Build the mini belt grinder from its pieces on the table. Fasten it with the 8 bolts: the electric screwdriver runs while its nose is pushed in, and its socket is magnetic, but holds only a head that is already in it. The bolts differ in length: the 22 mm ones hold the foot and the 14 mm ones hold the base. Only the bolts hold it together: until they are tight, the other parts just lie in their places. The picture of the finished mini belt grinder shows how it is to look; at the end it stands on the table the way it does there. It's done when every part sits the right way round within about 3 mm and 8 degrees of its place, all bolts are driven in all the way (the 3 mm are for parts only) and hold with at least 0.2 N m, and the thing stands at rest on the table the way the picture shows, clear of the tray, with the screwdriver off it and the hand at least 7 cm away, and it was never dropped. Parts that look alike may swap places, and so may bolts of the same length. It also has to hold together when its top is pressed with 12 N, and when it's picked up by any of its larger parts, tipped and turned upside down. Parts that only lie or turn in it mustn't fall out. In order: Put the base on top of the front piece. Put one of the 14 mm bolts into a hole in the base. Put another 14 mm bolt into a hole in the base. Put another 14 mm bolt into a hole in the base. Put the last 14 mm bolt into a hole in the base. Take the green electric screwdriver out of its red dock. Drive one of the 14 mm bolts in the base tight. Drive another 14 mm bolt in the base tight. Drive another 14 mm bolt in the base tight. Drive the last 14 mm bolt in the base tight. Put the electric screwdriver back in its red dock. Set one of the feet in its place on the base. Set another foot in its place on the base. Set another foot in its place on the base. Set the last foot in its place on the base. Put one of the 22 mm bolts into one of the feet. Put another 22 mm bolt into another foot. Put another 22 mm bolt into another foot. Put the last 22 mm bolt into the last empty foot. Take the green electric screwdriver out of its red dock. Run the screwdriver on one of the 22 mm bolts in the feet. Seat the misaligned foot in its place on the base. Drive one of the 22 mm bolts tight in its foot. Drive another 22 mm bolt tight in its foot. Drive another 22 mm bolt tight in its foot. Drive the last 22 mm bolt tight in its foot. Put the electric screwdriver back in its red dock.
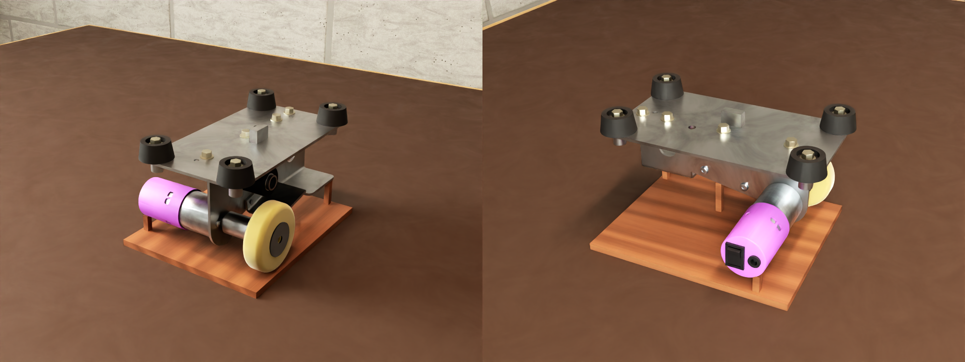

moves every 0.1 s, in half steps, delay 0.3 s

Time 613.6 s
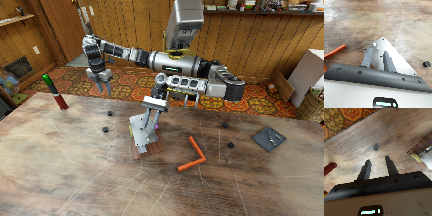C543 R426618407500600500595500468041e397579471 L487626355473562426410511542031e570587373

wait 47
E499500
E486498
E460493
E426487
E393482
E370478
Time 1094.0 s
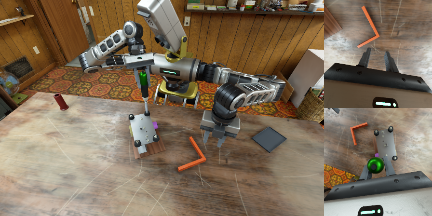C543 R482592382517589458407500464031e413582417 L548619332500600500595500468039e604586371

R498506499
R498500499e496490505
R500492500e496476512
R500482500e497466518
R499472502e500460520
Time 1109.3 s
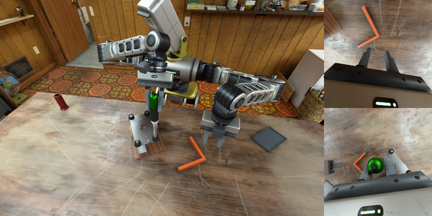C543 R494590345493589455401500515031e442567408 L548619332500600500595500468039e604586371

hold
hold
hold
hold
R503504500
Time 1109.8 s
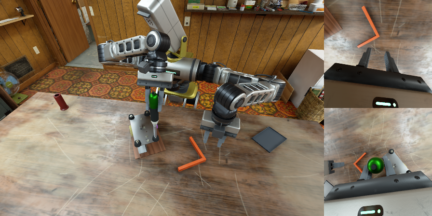C543 R494590345493589455401500515031e442567408 L548619332500600500595500468039e604586371

R504498498
R502494497
R502494497
R501494496
hold
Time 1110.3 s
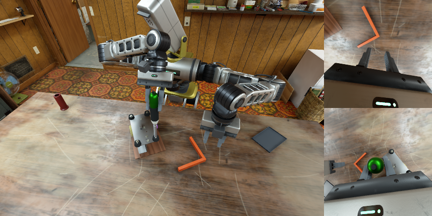C543 R494590345493589455401500515031e443567408 L548619332500600500595500468039e604586371

hold
R502496501
hold
hold
R500498500
hold
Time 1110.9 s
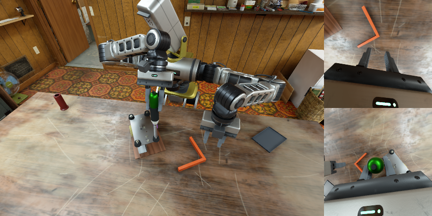C543 R495589344493589455401500515031e443567408 L548619332500600500595500468039e604585371

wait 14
R500500500
R500502500
R499506502
R499506502
R500506500
R500508500
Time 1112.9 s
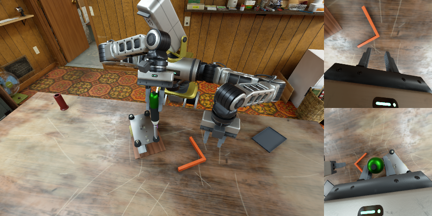C543 R495589344493589455401500515031e443567407 L548619332500600500595500468039e604586371

R500508500
R500508500
R500510500
hold
hold
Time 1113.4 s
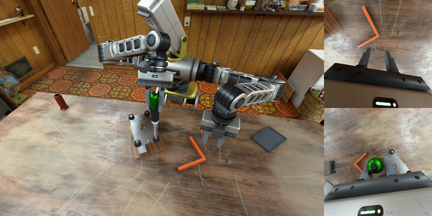C543 R495590344493589454401500515031e443567407 L548619332500600500595500468039e604585371

R500508500
R500508500
hold
R500508500
R500508500
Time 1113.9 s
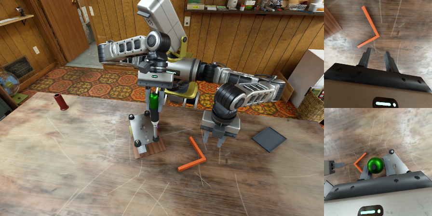C543 R494590345493589454401500515031e442567407 L548619332500600500595500468039e604586371

hold
hold
hold
hold
R500508500
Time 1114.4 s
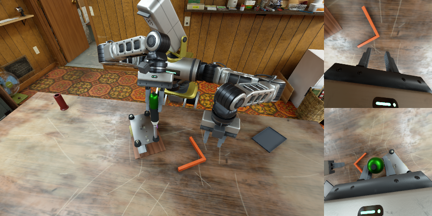C543 R494591345493589454401500515031e442568408 L548619332500600500595500468039e604586371

R500510500
hold
hold
hold
R500508500
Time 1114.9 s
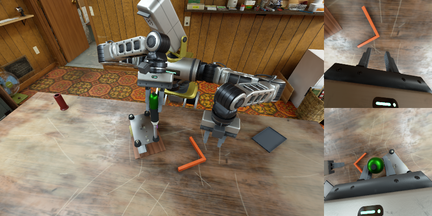C543 R494591345493589454401500515031e442568408 L548619332500600500595500468039e604586371

hold
R500510500
hold
hold
hold
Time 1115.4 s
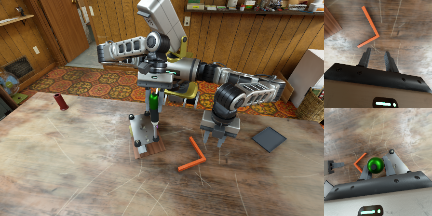C543 R494591345493589454401500515031e442568407 L548619332500600500595500468039e604586371

hold
hold
hold
hold
hold
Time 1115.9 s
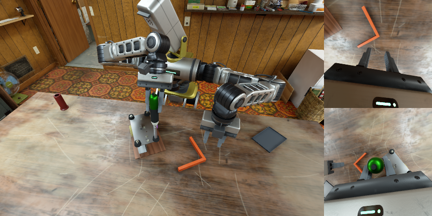C543 R494591345493589454401500515031e442568407 L548619332500600500595500468039e604586371

R500510500
hold
hold
hold
R501510498
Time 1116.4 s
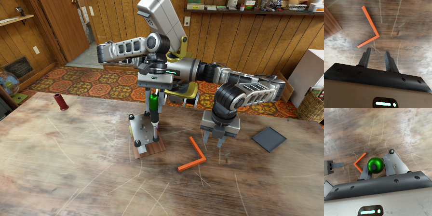C543 R494592345493589454401500515031e441568407 L548619332500600500595500468039e604586371

hold
hold
hold
hold
R500508500
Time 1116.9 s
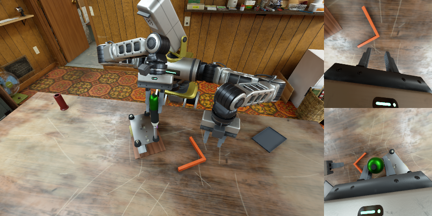C543 R494592345494589454401500514031e442568407 L548619332500600500595500468039e604586371

hold
R500510500
hold
hold
hold
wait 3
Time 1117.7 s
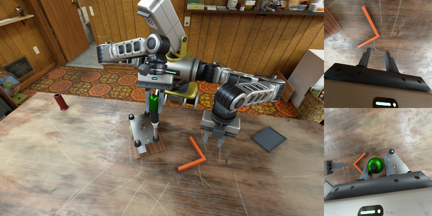C543 R494592345493589454401500515031e441568407 L548619332500600500595500468039e604586371

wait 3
R500504500
R500500500
R500492500
R500480500
R500470500
R500462503
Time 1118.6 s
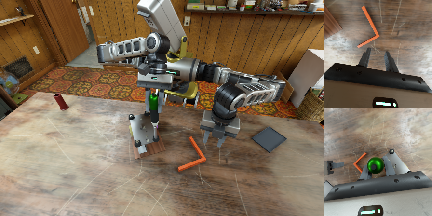C543 R494592345493589454401500515031e442568407 L548619332500600500595500468039e604586371

R500472503
R502480501
hold
R500496500
hold
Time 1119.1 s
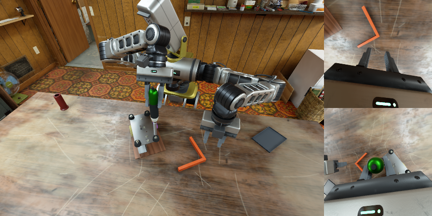C543 R494586345493589455401500515031e444565408 L548619332500600500595500468039e604585371

hold
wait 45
R498498499500502500500
R491498496500508500500
R477498491500516500500
R462498485499526502500
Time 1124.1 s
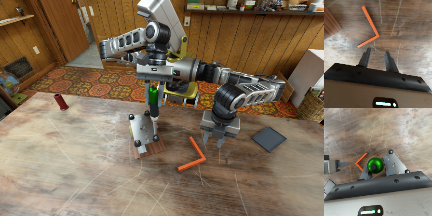C543 R494584345493589455401500515031e445565409 L548619332500600500595500468039e604586371

R450498481499536502500
R444498479500542500500
R445498480500542500500
R449498485500540500500
R461498489500532500500
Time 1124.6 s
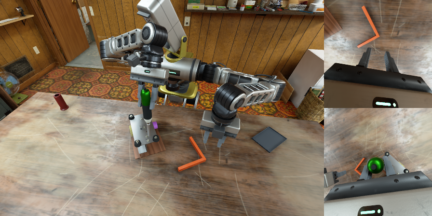C543 R487584342485589457406500533031e445564409 L548619332500600500595500468039e604586371

R474498491500520500500
R486498495499512502500
hold
hold
hold
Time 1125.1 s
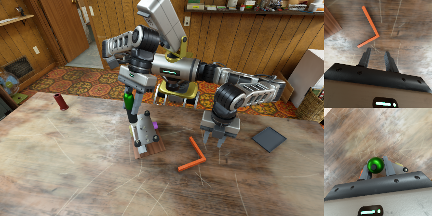C543 R475584337472589464421500561031e448564408 L548619332500600500595500468039e604586371

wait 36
R500500503
R502504504
R502508504e491494506
R502510504
R502508504e492494507
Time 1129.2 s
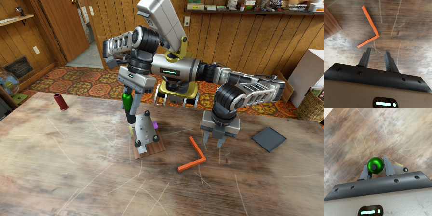C543 R474584337471589464422500563031e448564408 L548619332500600500595500468039e604586371

R502506501501500498500
R500502500
hold
hold
hold
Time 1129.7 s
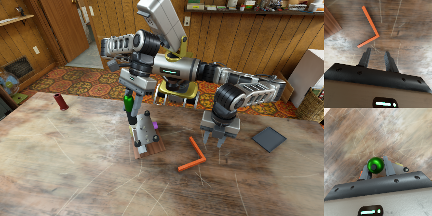C543 R475587338471589464422500563031e446563409 L548619332500600500595500468039e605585371

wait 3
R502502501
R500506500
R500506500
R500504500
R500502503
R499504502
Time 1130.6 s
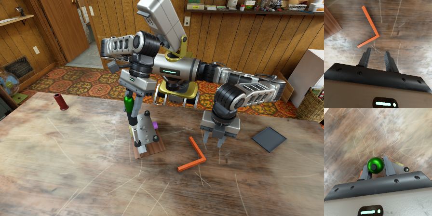C543 R475588338472589465422500563031e446564409 L548619332500600500595500468039e605585371

R500506500
R500508500
R500508500
R500508500
R500508500
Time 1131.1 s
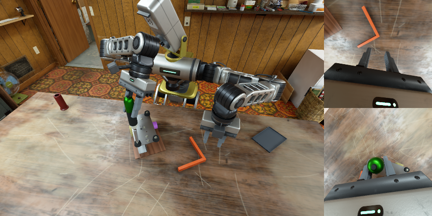C543 R475589338472589464422500563031e445564409 L548619332500600500595500468039e605585371

R500508500
R500508500
R500504500
hold
hold
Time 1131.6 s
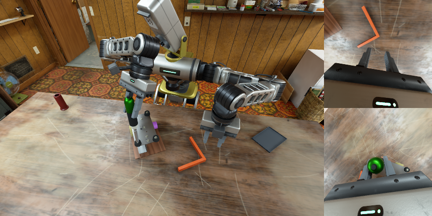C543 R475590339472589465422500563031e445564409 L548619332500600500595500468039e605585371

hold
hold
hold
R500508500
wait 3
R500508500500498500500
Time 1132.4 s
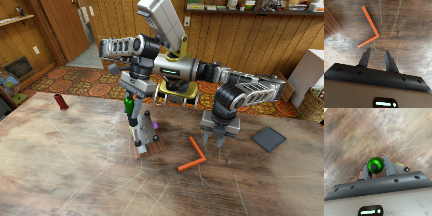C543 R475590339472589464422500563031e444564409 L548619332500600500595500468039e605585371

R500508500
R500508500
hold
R500510500
hold
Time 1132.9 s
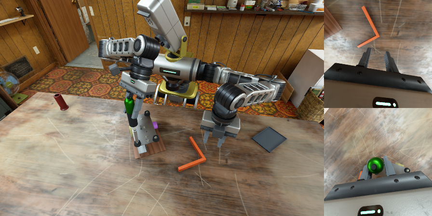C543 R475590339472589463422501562031e443564409 L548619332500600500595500468039e605585371

hold
hold
hold
hold
hold
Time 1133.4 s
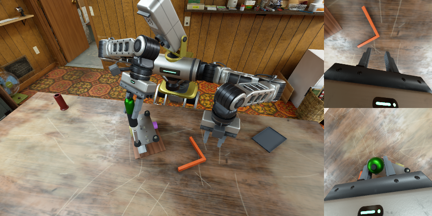C543 R475591339472589463422501562031e443564409 L548619332500600500595500468039e605585371

hold
hold
hold
R500508500
hold
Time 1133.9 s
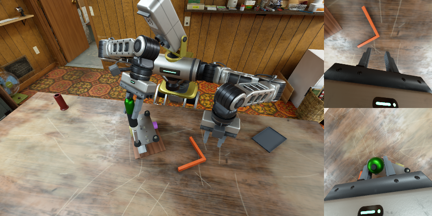C543 R475591339472589463422501562031e443564409 L548619332500600500595500468039e605585371

hold
R498508499
hold
hold
hold
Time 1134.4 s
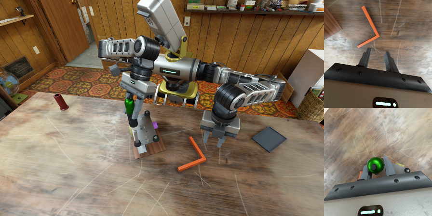C543 R475591339471588463422501562031e443565409 L548619332500600500595500468039e605585371

hold
hold
hold
hold
hold
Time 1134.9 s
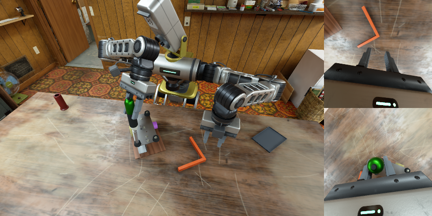C543 R475591339472589463422501562031e443565409 L548619332500600500595500468039e605585371

R500508500
hold
hold
hold
R500508500
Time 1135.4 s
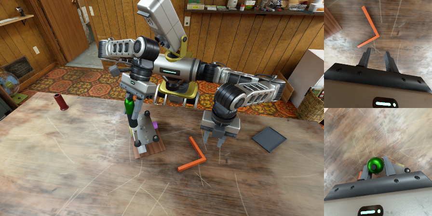C543 R475591339472589463422501562031e443565409 L548619332500600500595500468039e605585371

R500510500
hold
hold
hold
hold
